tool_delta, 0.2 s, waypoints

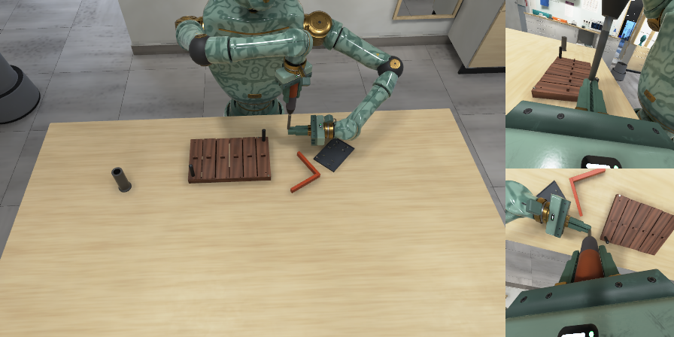R 118 894 925, 0 100 -1, -85 -1 -53, 34. L 128 1066 923, -99 8 6, 6 0 100, 2. Base. Camera 1190, -1 82 58, 100 1 0

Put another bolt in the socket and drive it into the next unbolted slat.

R500500500500500500466 L500500500500500500515
